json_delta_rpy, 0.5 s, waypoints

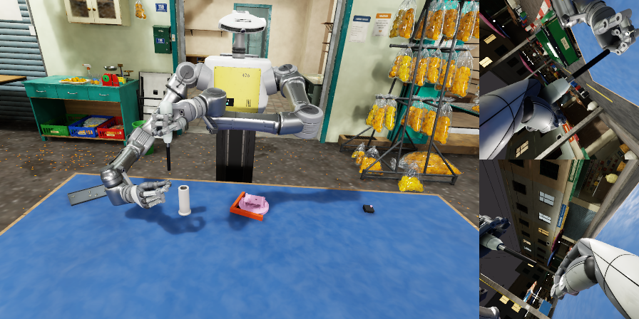R 666 -186 177, -20 94 29, 98 18 9, 0, tips 19 44 122, 20 55 123, 7 49 68, -11 46 61. L 727 -182 382, 99 -8 -7, 9 99 13, 0, tips 19 -51 133, 17 -64 134, 7 -41 79, -10 -37 73. Base. Camera 1391 39 628, -90 -1 -43, -3 100 5

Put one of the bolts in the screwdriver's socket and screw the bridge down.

{"right": {"position": {"x": -0.5, "y": 0.5, "z": -0.3}, "rotation": {"roll": 1.0, "pitch": -1.2, "yaw": -0.3}, "thumb": {"thumb_x": -1.0, "thumb_y": 10.0, "thumb_z": -5.0}, "index": {"index_x": 1.0, "index_y": -5.9, "index_z": -2.9}, "middle": {"middle_x": 0.0, "middle_y": 0.1, "middle_z": 0.0}, "ring": {"ring_x": -0.4, "ring_y": -0.3, "ring_z": 0.3}}, "left": {"position": {"x": 1.2, "y": -2.8, "z": -35.6}, "rotation": {"roll": 0.4, "pitch": 1.9, "yaw": 0.6}, "thumb": {"thumb_x": 0.0, "thumb_y": -2.7, "thumb_z": -1.1}, "index": {"index_x": 0.4, "index_y": 1.8, "index_z": -0.2}, "middle": {"middle_x": -0.1, "middle_y": -1.7, "middle_z": -3.5}, "ring": {"ring_x": -0.3, "ring_y": -4.0, "ring_z": -6.8}}}
